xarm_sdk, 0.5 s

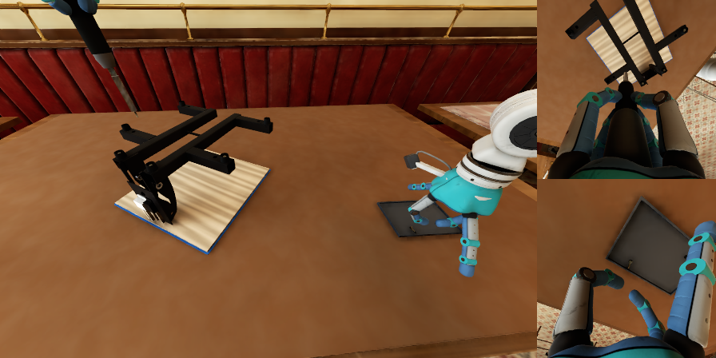R 429 -258 808, -1 0 -100, 6 -100 0, 14, tips 0 -14 111, 96 0 109, 0 14 111, -96 0 108. L 458 372 1133, 1 -8 -100, -3 -100 8, 22, tips 0 17 122, 17 0 123, 0 -18 122, -18 0 123. Base. Head 12 42. Camera 158 18 1118, 73 16 -67, 21 -98 0
right.set_servo_cartesian([429.4, -258.2, 808.0, 179.9, 0.7, 3.4])
right.set_gripper_position(97)
right.move_thumb(0.0, -13.6, 111.3)
right.move_index(96.2, 0.0, 108.6)
right.move_middle(0.0, 14.2, 111.1)
right.move_ring(-96.1, 0.0, 108.2)
left.set_servo_cartesian([458.0, 372.1, 1132.9, 175.2, -0.8, -1.6])
left.set_gripper_position(148)
left.move_thumb(0.0, 17.0, 122.4)
left.move_index(17.5, 0.0, 122.9)
left.move_middle(0.0, -18.3, 121.9)
left.move_ring(-17.6, 0.0, 122.9)
base.move(0.0, 0.0, 0.0)
head.move(12.1, 42.0)

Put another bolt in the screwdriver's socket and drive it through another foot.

right.set_servo_cartesian([429.1, -257.4, 807.1, 179.9, 0.5, 3.5])
right.set_gripper_position(98)
right.move_thumb(0.0, -14.3, 111.1)
right.move_index(95.3, 0.0, 109.0)
right.move_middle(0.0, 14.6, 111.8)
right.move_ring(-96.2, 0.0, 108.1)
left.set_servo_cartesian([476.9, 432.1, 1107.9, 178.0, -0.9, -1.7])
left.set_gripper_position(49)
left.move_thumb(0.0, -12.0, 101.4)
left.move_index(-24.4, -3.0, 84.0)
left.move_middle(-1.0, 20.6, 90.9)
left.move_ring(23.4, -3.0, 87.9)
head.move(12.2, 41.9)
